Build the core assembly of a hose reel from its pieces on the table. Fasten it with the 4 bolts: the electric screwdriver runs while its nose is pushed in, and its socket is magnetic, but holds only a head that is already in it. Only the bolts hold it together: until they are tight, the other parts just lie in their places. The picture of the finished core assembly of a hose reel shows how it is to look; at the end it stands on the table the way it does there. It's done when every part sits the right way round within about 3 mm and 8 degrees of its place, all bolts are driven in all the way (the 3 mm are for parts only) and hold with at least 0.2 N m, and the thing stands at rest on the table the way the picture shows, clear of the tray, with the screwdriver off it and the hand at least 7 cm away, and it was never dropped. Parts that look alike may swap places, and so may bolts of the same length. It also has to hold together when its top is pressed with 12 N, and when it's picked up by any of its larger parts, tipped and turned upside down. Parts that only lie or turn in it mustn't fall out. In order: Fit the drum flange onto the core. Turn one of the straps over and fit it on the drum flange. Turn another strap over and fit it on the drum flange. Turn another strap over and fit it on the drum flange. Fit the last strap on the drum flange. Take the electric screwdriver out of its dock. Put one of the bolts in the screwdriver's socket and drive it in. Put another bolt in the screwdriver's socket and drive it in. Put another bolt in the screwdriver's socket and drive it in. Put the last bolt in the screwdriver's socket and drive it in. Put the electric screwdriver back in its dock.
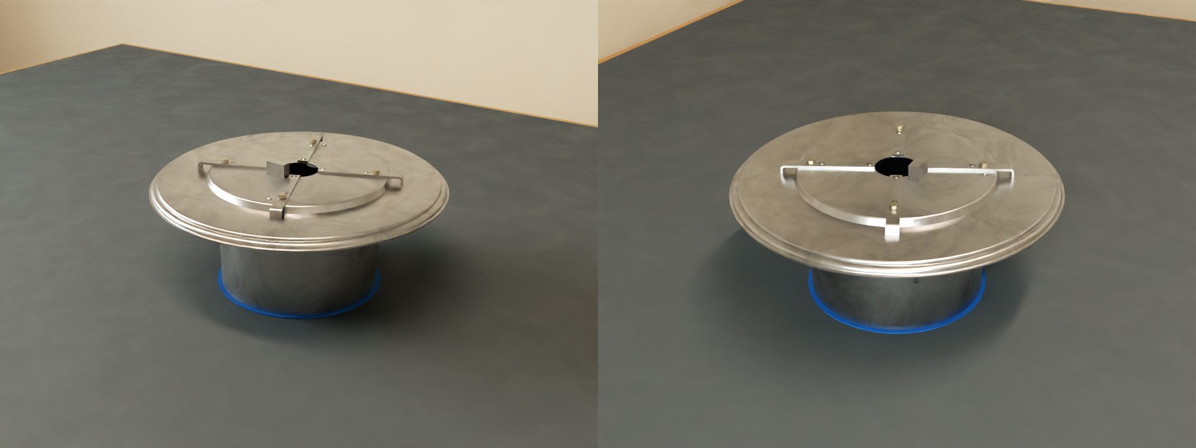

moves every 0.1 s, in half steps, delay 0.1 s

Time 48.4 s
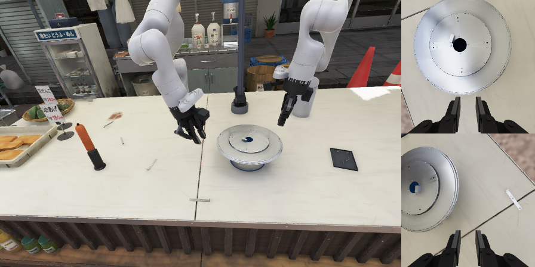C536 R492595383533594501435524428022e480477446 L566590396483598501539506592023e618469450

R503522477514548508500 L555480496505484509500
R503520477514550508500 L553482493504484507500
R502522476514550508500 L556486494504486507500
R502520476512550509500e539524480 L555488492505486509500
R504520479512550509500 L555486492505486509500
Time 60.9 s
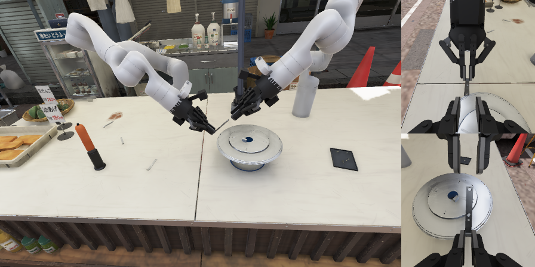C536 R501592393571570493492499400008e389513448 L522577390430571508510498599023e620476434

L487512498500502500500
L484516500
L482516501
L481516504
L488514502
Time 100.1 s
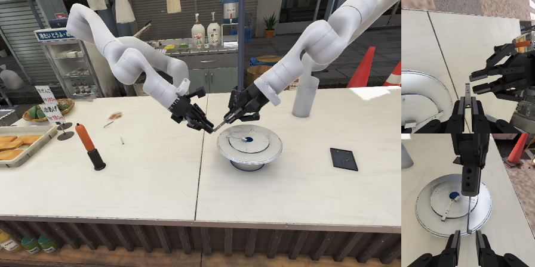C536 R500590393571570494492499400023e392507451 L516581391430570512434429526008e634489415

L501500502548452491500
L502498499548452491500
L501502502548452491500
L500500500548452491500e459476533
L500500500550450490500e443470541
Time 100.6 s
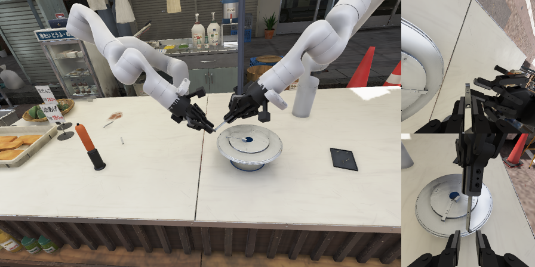C536 R500590393571570494492499400023e392507451 L516581391430570512431438463008e628485420

L500498500551448492500e439474543
L500500500552446491500e438478542
L500500500552448491500e439484539
L500500500550450490500e440488536
L498500501548452491500e443492532
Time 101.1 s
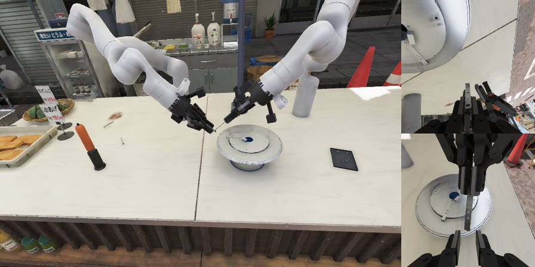C536 R500590393571570494492499400023e392507451 L516581391430570512459474413008e613479430

L497500499542458493500e456496525
L498502501534466495500
L500502500521478497500
hold
hold
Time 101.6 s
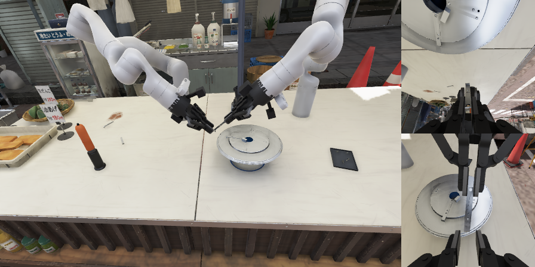C536 R500590393571570494492499400023e392507451 L516581391430571511488504401008e604478436

hold
hold
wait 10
R501502502504502500500
R504506503511508499500
R508508502512510498500
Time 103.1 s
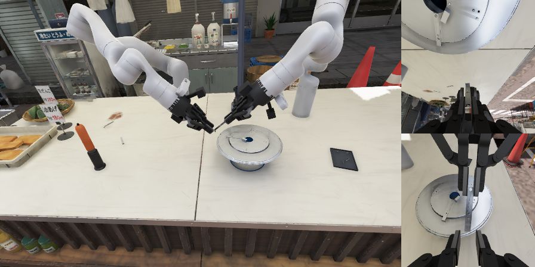C536 R500590393571570494491501400023e392507451 L516581391430571511487504401008e604478436

R510510501
R508510502503502501500
hold
hold
hold
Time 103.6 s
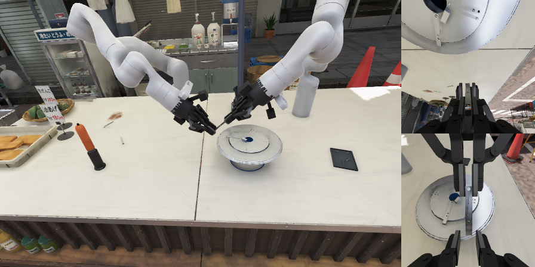C536 R502592394571570495487506401023e394506449 L516581391430571511487504401008e604478436

R500500500500500500477
hold
hold
hold
hold
L500500500
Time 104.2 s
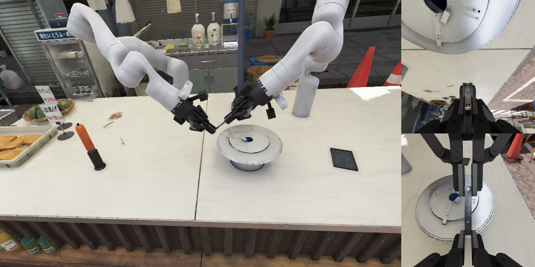C536 R502592394571570495487506401008e394506449 L516581391430571511487504401008e604478436

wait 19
L500500500500500500514
hold
hold
hold
hold
L506494499
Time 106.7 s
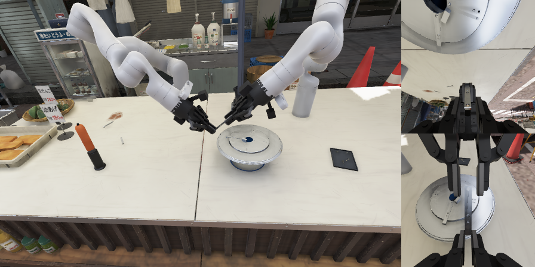C536 R502592394571570495487506401008e394506449 L516581391430571511487504401023e604478436

L514486497
L528472493
L541460495
L559450490
R502500499498498501500 L572452489497504499500
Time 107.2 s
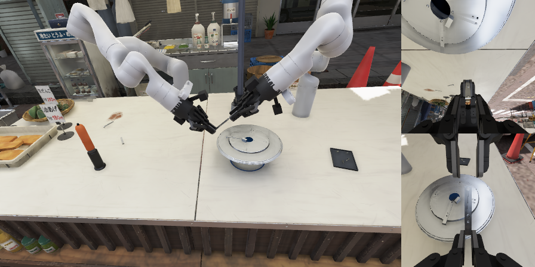C536 R502592394571570495487506401008e394506449 L521576390430570511488503401023e607475439

R507502496494494506500 L578460488486516499500
R514504492488486511500 L574472493473530497500
R522508490482478517500 L565490498462540498500e538490511
R529508486478470522500 L556502505458546499500e553492505
R534508483475466525500 L551510508455550498500e563496501
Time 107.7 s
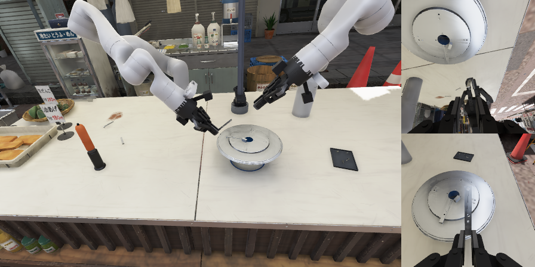C536 R505593392566575496497497400008e399504445 L540567388433573510470486406023e617471444

R538508481475464528500 L550506506452552497500e564496503
R539510483476460530500 L550508506454554496500e563498501
R540510482477458532500 L550510506454556496500e564502500
R542510481478456531500 L551512505454558496500e569506496
R542508481480454530500 L555512504454560496500e575510494
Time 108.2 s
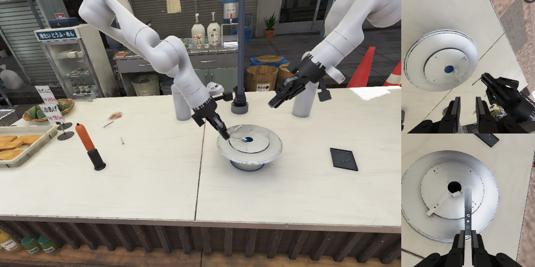C536 R514596388547588498535480408008e420497434 L554569390439579509431453445023e634470444

R541510479483452530500 L553512505457560497500e578516492
R539510480485450531500 L552510507459560496500e582520491
R539512483489452529500 L550510506459560496500e585526489
R535514485492456527500 L547510506463558496500e575528487
R532516487494456526500 L545512507466556496500
